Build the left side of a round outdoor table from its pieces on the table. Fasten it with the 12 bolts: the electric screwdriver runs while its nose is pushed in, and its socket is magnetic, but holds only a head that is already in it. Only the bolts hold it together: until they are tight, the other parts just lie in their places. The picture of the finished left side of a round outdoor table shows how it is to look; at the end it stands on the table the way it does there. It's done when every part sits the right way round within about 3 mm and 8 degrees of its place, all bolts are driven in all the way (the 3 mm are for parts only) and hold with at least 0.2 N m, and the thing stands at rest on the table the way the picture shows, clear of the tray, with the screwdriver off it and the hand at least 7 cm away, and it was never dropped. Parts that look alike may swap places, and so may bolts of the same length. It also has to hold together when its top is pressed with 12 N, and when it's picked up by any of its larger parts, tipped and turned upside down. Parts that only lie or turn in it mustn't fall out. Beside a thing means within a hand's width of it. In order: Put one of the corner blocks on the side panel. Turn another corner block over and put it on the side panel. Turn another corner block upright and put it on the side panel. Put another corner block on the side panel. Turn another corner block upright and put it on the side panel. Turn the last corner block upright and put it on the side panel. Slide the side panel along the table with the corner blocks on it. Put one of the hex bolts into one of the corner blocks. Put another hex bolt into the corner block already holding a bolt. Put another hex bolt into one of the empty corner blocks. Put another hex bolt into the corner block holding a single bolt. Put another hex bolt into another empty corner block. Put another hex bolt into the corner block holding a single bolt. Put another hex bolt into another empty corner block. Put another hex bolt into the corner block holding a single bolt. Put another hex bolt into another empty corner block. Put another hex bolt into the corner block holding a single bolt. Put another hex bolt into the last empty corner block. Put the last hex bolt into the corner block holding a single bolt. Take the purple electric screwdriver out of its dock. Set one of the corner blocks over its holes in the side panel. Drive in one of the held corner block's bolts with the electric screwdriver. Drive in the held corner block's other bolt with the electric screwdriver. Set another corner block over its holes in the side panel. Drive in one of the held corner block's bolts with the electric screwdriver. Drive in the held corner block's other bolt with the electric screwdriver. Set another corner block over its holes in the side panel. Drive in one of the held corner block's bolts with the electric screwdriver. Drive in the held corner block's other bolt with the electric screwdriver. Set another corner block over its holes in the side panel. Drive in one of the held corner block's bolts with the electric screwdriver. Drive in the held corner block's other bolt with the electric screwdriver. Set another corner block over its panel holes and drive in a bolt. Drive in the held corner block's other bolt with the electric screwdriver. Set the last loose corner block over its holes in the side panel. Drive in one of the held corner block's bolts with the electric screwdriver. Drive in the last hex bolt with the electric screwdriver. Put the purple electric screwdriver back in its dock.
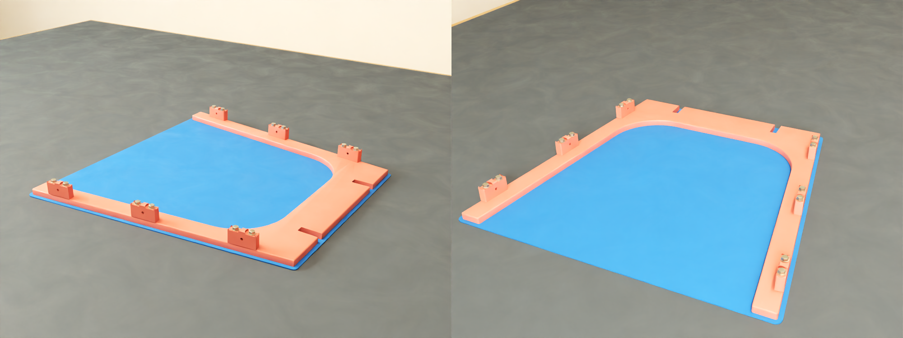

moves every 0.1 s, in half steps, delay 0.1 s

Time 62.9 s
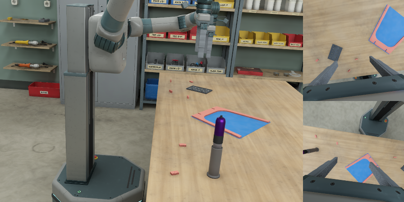C518 R554564613500600501505499600128e479484573 L585588734499600500494500400128e554550807

R498498501 L498498501
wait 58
R498498499
R499496496499500498500
R500496492499500496500
R501494488500500494500
R502494484500500492500e485500494
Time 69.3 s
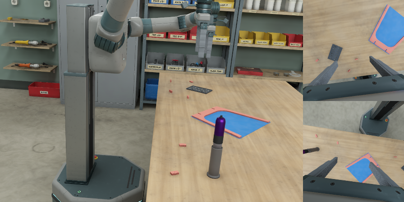C518 R554564612501600500505500600128e479484573 L585588734499600500494500400128e554550807

R506492479499500489500
R507492475499500487500e477498494
R508490471498500485500
R507488467498500483500e468502487
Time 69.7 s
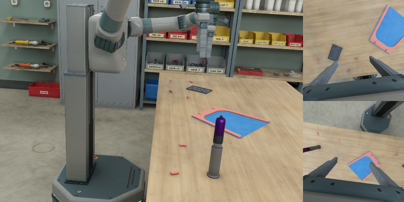C518 R555563608507600500505500600128e475485571 L585588734499600500494500400128e554550807

R508486463499498481500e462502486
R509486457499498479500
R510486455497498479500e457508482
R510484453498498477500e455508484
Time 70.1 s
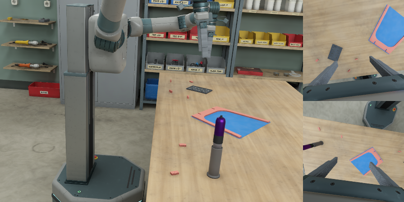C518 R557561602518598500504499600128e468485568 L585588734499600500494500400128e554550807

R509484453496498476500
R509482451497496474500e447514480
R510482449497496472500e446518477
R510480449498494470500e444520479
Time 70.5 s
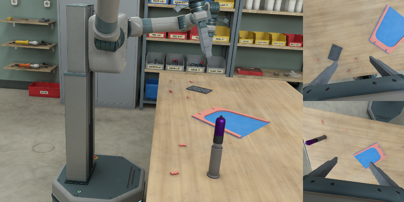C518 R559559594532595499503500600128e459488564 L585588734499600500494500400128e554550807

R509480451496494470500
R509480451496492470500e445530475
R510480455494492467500e445534475
R509480457494490467500e445536475
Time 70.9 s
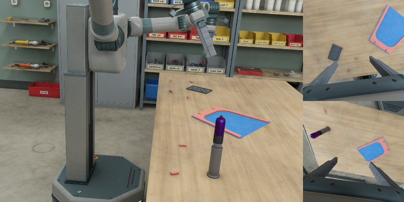C518 R561556585548588499499501600128e449492560 L585588734499600500494500400128e554550807

R510478461495488465500e445544475
R512476464493486463500e447548473
R515472467491486463500
R518468470488484460500e454558471
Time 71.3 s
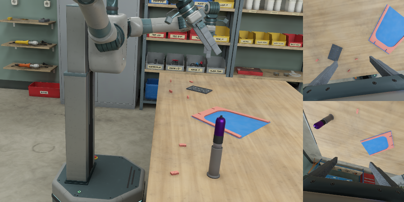C518 R563553578564577501492505600128e439500555 L585588734499600500494500400128e554550807

R524460473485480455500e460562473
R530450475480478451500
R535436478471474445500
R538422483465472439500
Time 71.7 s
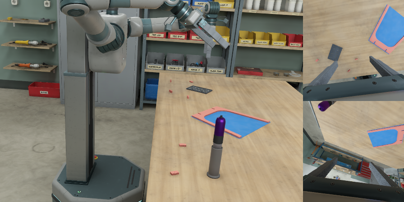C518 R568546573582558504483517597128e431510550 L585588734499600500494500400128e554550807

R539406492455470434500
R535396501448468430500
R527390514440468428500
R518390527437468427500
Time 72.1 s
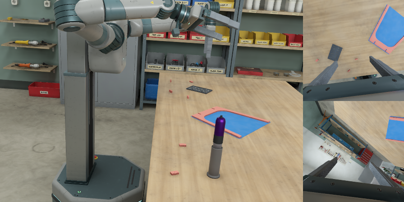C518 R575531571596525510479548585128e428523545 L585588734499600500494500400128e554550807

R507394543434470429500
R497402559432470430500
R486412575428470429500
R478426591425470430500
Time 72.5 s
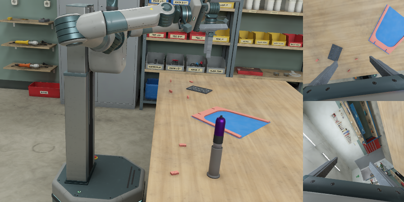C518 R576515578597491524493582557128e429535542 L585588734499600500494500400128e554550807

R468442605423470430500
R461458616423470432500e554560485
R454478624421468433500
R451498630420468435500e563546490
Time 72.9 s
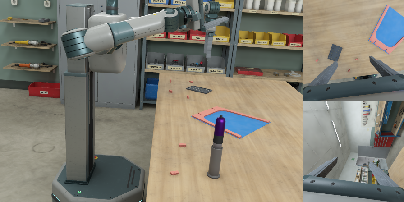C518 R571505595582471549523596518128e436547539 L585588734499600500494500400128e554550807

R448520631419468437500
R449540629419468437500
R451558623417468439500e571530498
R453574614417468439500
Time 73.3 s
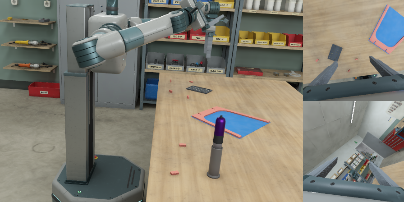C518 R563509616560474575557580483128e446553537 L585588734499600500494500400128e554550807

R458588605418468441500e572516503
R463602592417468445500e571510505 Le501504498
R471610577417468447500e571500506
R480616561416470449500e572498509
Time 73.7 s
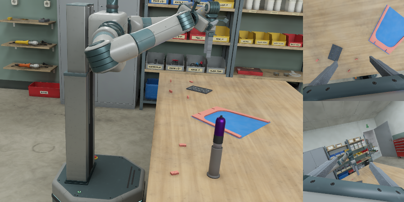C518 R557524633540496592584542466128e456556538 L585587734500600500494500400128e554549807

R489618543417470453500e572492511 Le501504496
R497618526419472456500e569488512
R506612508418472457500e567484512
R514606493420474460500e565480513
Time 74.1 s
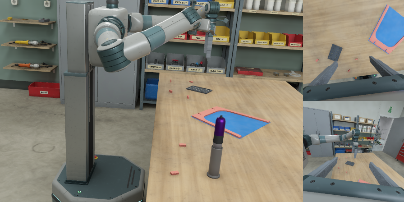C518 R555543640527530591596501471128e467555539 L585588734499600500494500400128e554550807

R522596479421476464500e562476515 Le499506496
R528586466422478467500e558472515
R531574454423480469500e553468518 Le499506496
R535562445427482472500e549468517
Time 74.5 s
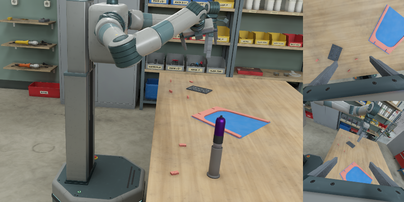C518 R559559636526562574595471492128e476551541 L585587734499600500494500400128e554550807

R538548436430486475500e545466518 Le501508496
R541534432431488478500e542466520
R539522430435490479500e538468520 Le503508497
R539508430439492482500e536466522
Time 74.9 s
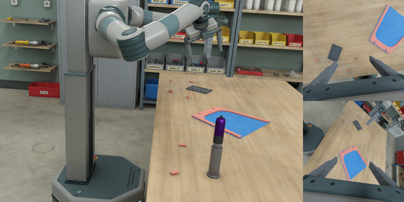C518 R566568625531582547590458514128e483545543 L585588734499600500494500400128e553550807

R535500431442494485500e529466522 Le505506497
R533488432444496485500e526466526
R530484435448496486500e520470526 Le506508500
R527476439454498488500e516470527
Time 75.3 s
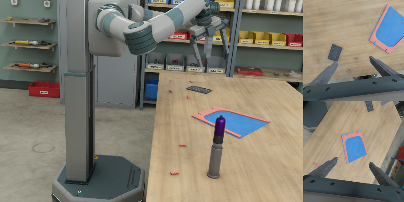C518 R572568613538590520584457532128e489539545 L585588734499600500494500400128e553550807

R523474444457500491500e511474528 Le506508500
R520470449463500492500e509476529
R516468455467500493500e505478528 Le502496501
R512470462470502494500e501482527
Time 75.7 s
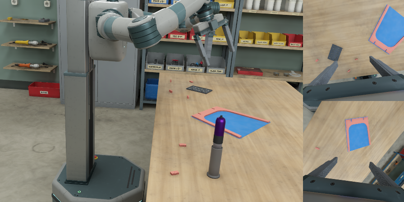C518 R577565604544590500581461543128e492534547 L585588734500600500494500400128e554551807

R509472467475502493500e502486525 Le500494500
R507474475479502494500e500490523
R505480481485502496500 Le498496499
R503484488488502497500e502494515
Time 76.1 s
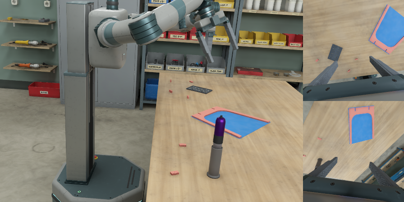C518 R578561598547587487580464547128e492531549 L585588734500600500494500400128e554551807

R500490492
R499492498496500499500
hold
hold
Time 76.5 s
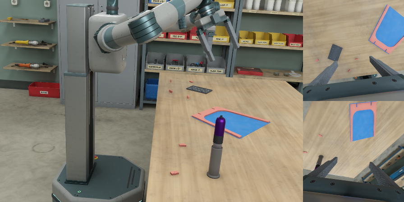C518 R579559597547587483580466548128e492530550 L585588734499600500494500400128e554551807

hold
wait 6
L497502503500498500460e499496502
L496510507500488500460e493486512
L492522514500474500460e488478524
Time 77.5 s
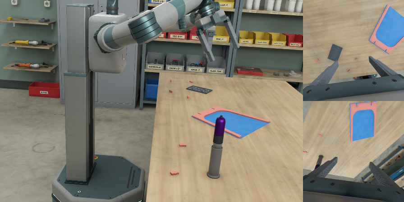C518 R579560597547586483580466549128e492530550 L585588734499600500494500400107e554550807

L488538524500456500460e480474538
L485552531498438499467e473468547
L481570540498420499500e471484554
L479584546500408500500
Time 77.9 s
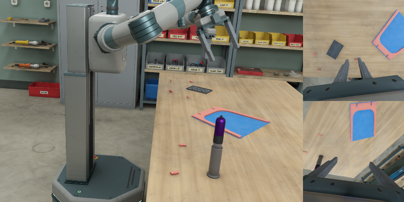C518 R579560597547586483580466549128e492530550 L584593736500600500516500401034e551546812

L476590550500400500500
L476594550500398500500
L476592550500396500500
L478590550498400499500
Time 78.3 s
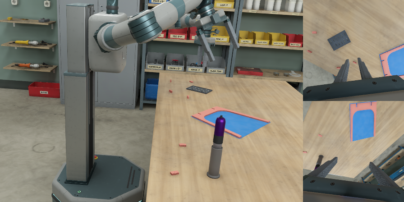C518 R579560597547586483580466549128e492530550 L581608744500600500565501424034e546549821

L479582546500408500500e472538542
L481568539500422500500
L486552529500440500500
L490534520500458500500
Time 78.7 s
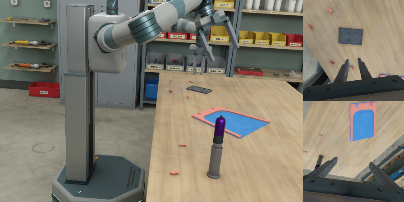C518 R579560597547587483580466549128e492531551 L577622752500600500595500469034e541556829

L494520513
hold
hold
hold
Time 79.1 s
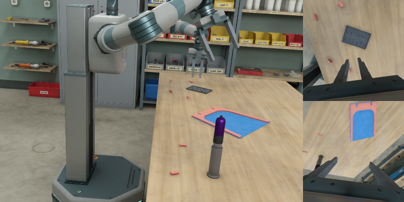C518 R579560597547586483580466549128e492531551 L576627754499600500599500486034e540558831

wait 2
B500497502
B499487507
B498473516
B497458524
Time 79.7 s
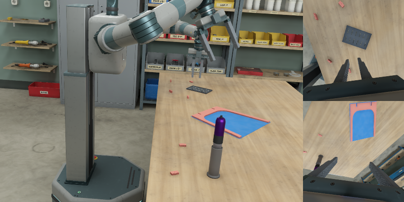C518 R580559597547586483580466549128e493531549 L576627754499600500599501487034e538558830

B497448529
B497442532
B497442533
B497447531
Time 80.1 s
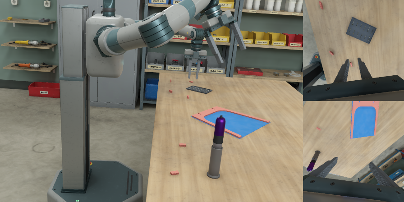C518 R586560587549586487576465556128e504531533 L569627744500600500600500495034e526558817

B497456526
B497467519
B498482510
hold
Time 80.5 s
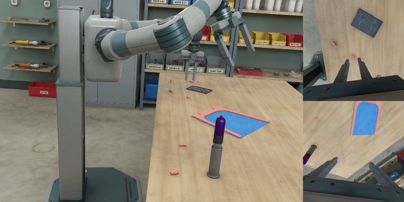C518 R593560580549587492571465561128e516531520 L564627734499600500600501503034e514558804

hold
hold
hold
hold
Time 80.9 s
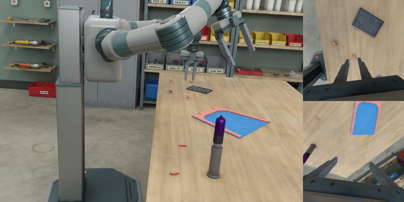C518 R593559581550586491571466562128e516531519 L563627735499600500600501504034e513558803

hold
hold
hold
hold
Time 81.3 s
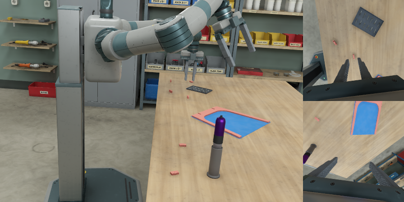C518 R593560579549586492571465562128e516531519 L563627734499600500600501504034e514558803

hold
L498498499
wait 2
L498502501
L498510499
L498526499
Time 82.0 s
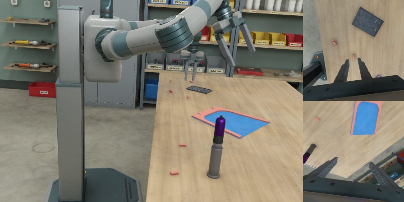C518 R593560580549586492571466562128e516531519 L563627734499600500600501504034e514558803

L499546498
L499562498
L499570498
L498570499
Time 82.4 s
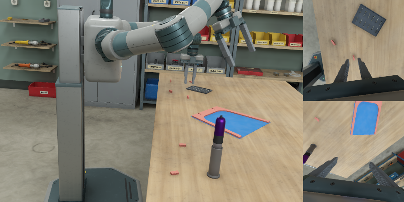C518 R593560580549586492571466562128e516531519 L563634734499600500600501504034e514562803

L498558499499500498500
L500542500
hold
L500510500
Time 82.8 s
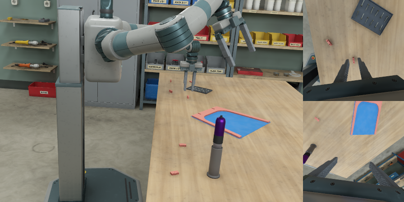C518 R593560580549587492571466562128e516531519 L563644733500600500600500504034e514568803

L498502499
hold
hold
hold
hold
